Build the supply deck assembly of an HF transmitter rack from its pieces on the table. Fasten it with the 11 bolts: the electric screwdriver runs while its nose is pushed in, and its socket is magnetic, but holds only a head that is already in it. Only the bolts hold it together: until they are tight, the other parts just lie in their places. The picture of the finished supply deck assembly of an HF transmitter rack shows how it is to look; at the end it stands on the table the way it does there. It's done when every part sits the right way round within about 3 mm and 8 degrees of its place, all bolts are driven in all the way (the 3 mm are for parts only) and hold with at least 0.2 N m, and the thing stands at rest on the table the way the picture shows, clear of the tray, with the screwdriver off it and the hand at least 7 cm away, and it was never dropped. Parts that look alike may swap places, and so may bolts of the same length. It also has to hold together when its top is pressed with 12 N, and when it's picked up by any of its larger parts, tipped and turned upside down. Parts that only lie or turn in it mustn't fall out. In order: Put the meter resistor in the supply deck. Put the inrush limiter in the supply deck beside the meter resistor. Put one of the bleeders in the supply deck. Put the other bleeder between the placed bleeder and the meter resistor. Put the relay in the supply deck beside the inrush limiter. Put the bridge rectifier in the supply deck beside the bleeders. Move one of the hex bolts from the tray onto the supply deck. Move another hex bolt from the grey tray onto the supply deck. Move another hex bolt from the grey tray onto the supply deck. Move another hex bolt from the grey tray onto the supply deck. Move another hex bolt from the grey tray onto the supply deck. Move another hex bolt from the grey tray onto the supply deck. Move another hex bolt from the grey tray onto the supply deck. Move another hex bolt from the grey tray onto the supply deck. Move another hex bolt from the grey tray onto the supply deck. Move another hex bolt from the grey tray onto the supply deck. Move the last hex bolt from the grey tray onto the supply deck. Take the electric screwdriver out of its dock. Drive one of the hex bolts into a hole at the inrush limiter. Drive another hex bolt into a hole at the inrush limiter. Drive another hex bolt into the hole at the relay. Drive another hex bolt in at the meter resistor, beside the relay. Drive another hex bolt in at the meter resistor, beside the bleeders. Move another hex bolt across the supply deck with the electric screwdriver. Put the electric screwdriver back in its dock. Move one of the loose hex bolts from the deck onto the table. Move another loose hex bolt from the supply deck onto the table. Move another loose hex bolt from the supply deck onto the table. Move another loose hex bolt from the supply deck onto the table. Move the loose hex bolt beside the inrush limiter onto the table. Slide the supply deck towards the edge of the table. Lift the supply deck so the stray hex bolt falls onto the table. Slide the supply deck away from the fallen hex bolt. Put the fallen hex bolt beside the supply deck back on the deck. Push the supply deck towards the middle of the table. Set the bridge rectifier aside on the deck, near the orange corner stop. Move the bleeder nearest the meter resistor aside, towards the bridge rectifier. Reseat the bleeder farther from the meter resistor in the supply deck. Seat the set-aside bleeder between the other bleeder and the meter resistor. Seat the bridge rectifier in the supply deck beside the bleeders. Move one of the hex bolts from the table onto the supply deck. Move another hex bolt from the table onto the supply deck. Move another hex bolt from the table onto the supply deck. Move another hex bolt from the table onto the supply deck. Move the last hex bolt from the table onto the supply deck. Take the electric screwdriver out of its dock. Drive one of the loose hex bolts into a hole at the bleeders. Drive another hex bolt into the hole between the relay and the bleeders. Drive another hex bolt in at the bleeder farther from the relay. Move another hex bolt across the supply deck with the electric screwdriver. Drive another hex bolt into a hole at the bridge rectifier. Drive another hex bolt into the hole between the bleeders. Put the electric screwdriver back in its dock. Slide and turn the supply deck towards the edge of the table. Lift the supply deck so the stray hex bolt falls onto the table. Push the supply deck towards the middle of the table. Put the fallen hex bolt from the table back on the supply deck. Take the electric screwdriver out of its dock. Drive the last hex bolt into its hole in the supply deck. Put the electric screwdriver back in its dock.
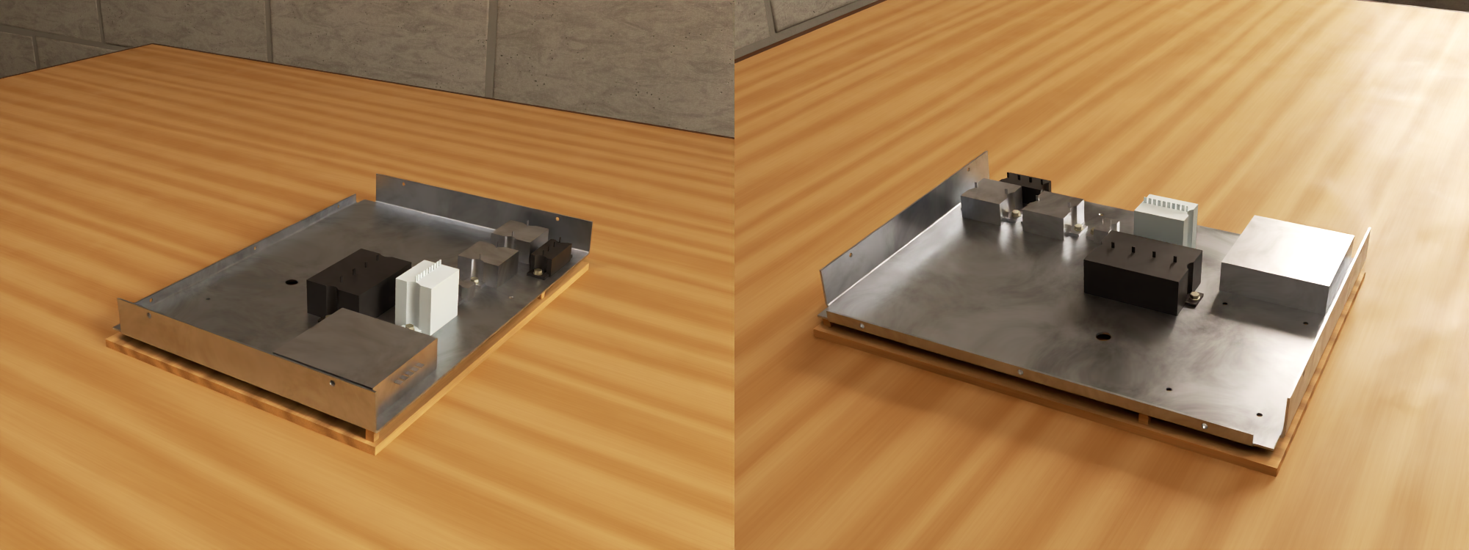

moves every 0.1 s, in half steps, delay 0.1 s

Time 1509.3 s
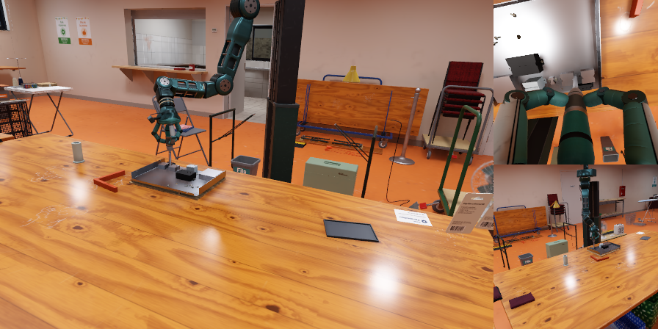C520 R425595561500600500453500588024t500479635i518510634m483510634e474535608

Ri486483486m510496493
R500500500i486483486m510496493
Ri486483486m510496493
R502500499i486483486m510496493
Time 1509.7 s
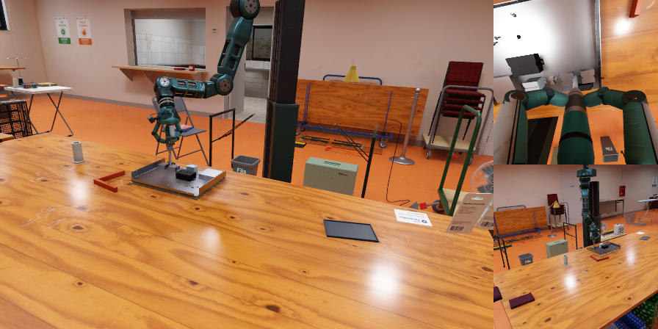C520 R425595561500600500453500588024t500479635i518510634m483510634e474535608

Ri486483486m510496493
Ri486483486m510496493
Ri486483486m510496493
Ri486483486m510496493
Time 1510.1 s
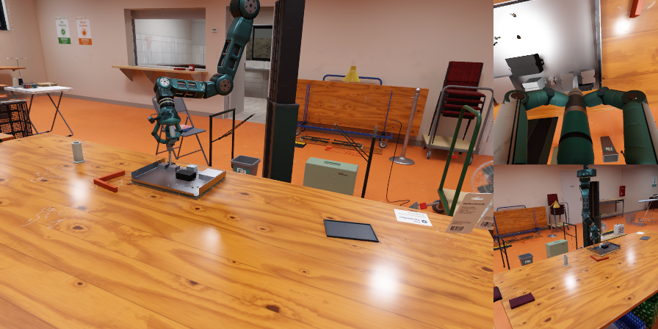C520 R425595560500600500453500588024t500479635i518510634m483510634e474535608

Ri486483486m510496493
Ri486483486m510496493
Ri486483486m510496493
Ri486483486m510496493
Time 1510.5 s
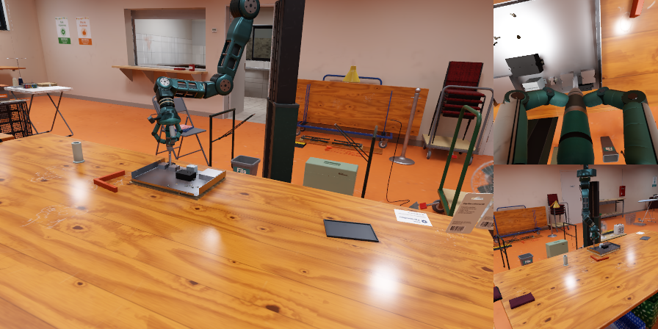C520 R425595560500600500453500588024t500479635i518510634m483510634e474535608

Ri486483486m510496493
Ri486483486m510496493
Ri486483486m510496493
Ri486483486m510496493
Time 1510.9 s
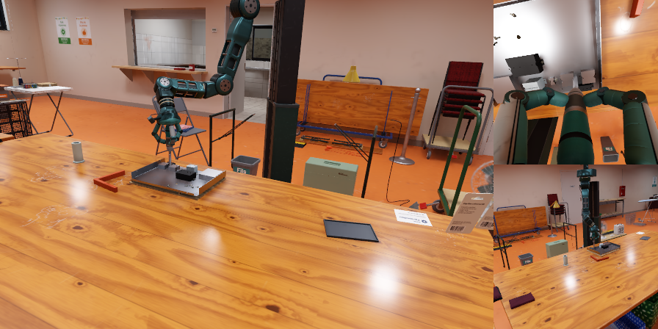C520 R425595560500600500453500588024t500479635i518510634m483510634e474535608

Ri486483486m510496493
Ri486483486m510496493
Ri486483486m510496493
Ri486483486m510496493
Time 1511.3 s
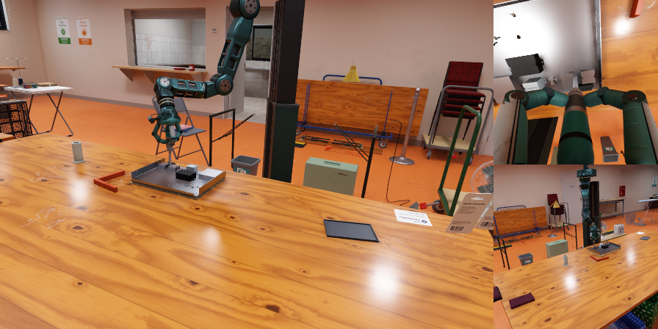C520 R425595561500600500453500588024t500479635i518510634m483510634e474535608

Ri486483486m510496493
Ri486483486m510496493
Ri486483486m510496493
Ri486483486m510496493
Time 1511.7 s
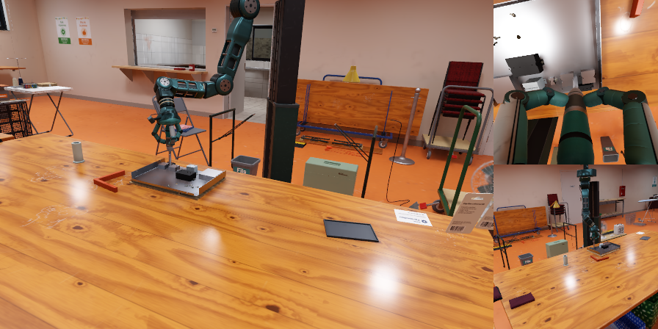C520 R425595560500600500453500588024t500479635i518510634m483510634e474535608

Ri486483486m510496493
Ri486483486m510496493
Ri486483486m510496493
Ri486483486m510496493
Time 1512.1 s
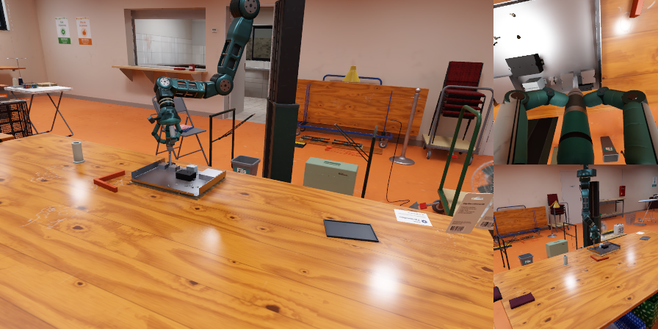C520 R425595560500600500453500588024t500479635i518510634m483510634e474535608

Ri486483486m510496493
Ri486483486m510496493
Ri486483486m510496493
Ri486483486m510496493
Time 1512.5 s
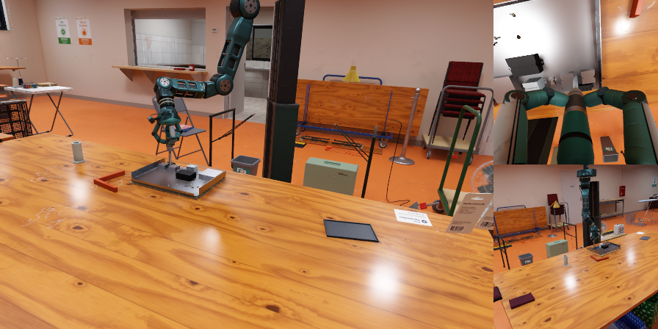C520 R425595560500600500453500588024t500479635i518510634m483510634e474535608

Ri486483486m510496493
Ri486483486m510496493
Ri486483486m510496493
Ri486483486m510496493
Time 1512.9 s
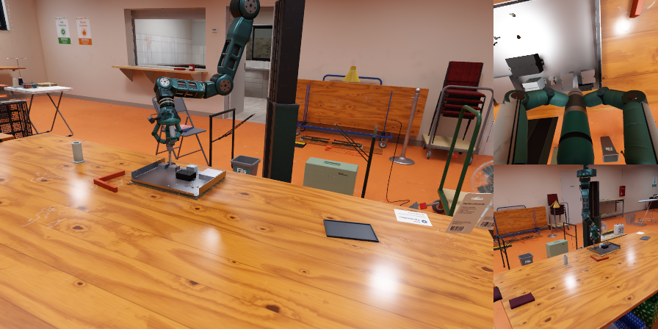C520 R425595560500600500453500588024t500479635i518510634m483510634e474535608

Ri486483486m510496493
Ri486483486m510496493
Ri486483486m510496493
Ri486483486m510496493
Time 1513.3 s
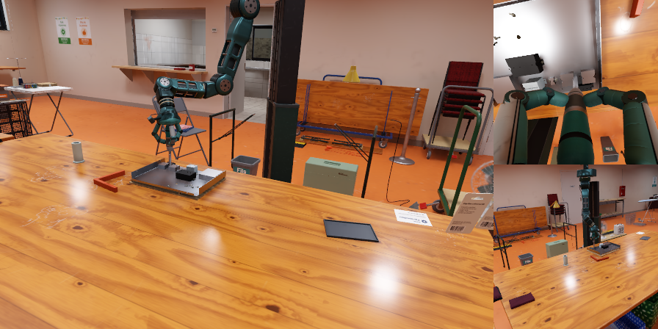C520 R425595560500600500453500588024t500479635i518510634m483510634e474535608

Ri486483486m510496493
Ri486483486m510496493
Ri486483486m510496493
Ri486483486m510496493
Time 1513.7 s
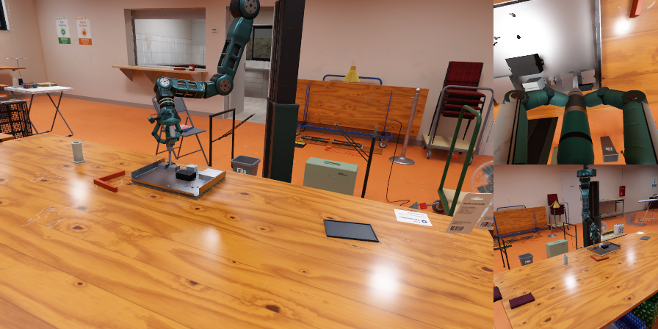C520 R425595560500600500453500588024t500479635i518510634m483510634e474535608

Ri486483486m510496493
Ri486483486m510496493
Ri486483486m510496493
Ri486483486m510496493
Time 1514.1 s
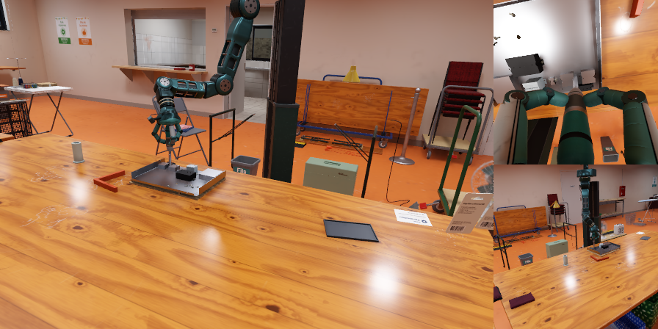C520 R425595560500600500453500588024t500479635i518510634m483510634e474535608

Ri486483486m510496493
Ri486483486m510496493
Ri486483486m510496493
R500498503t501513492i486483486m510496493
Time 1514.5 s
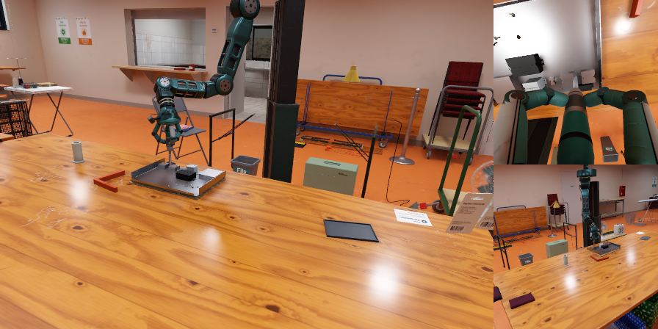C520 R425595560500600500453500588024t500479635i518510634m483510634e474535608

R498496504i486483486m510496493
R497498503i486483486m510496493
Ri486483486m510496493
R500500497i486483485m510496492
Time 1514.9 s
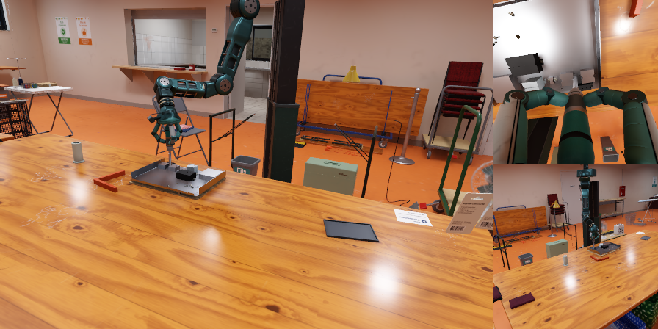C520 R424595561500600500453500588024t500479635i518510634m483510634e474535608

R503500495i486483485m510496492
R504500499i486483485m510496492
R504498505i486483486m510496493
R499498506i486483486m510496493
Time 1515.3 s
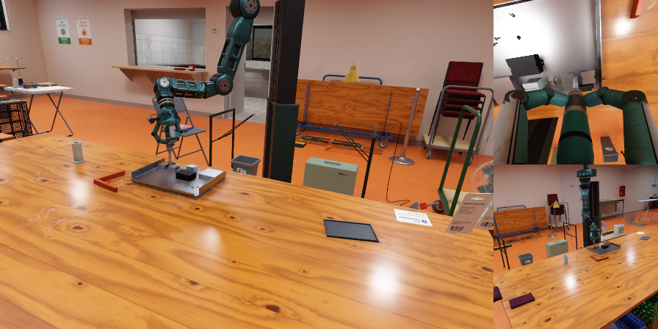C520 R425595560500600500453500588024t500479635i518510634m483510633e474535608

R497500503i486483486m510496493
R497500497i486483486m510496493
R502500496i486483486m510496493
R504502499i486483486m510496493
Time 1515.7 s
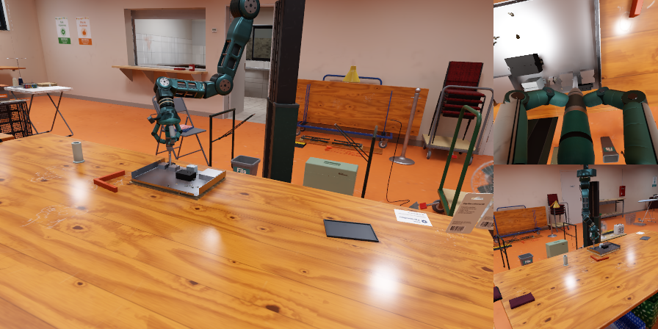C520 R424595561500600500453500588024t500479635i518510634m483510633e474535608

R505502503i486483486m510496493
Ri486483486m510496493
R503504503i486483486m510496493
R498506501i486483486m510496492
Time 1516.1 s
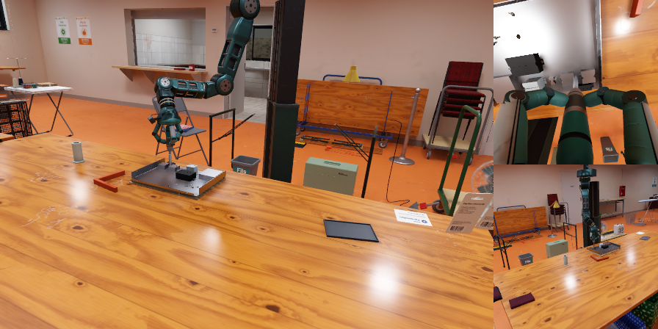C520 R425595561500600500453500588024t500479635i518510634m483510633e474536608

Ri487483487m510496493
R500508500i487483487m510496493
R503510500i486483487m510496493
R504508499i486483487m510496493
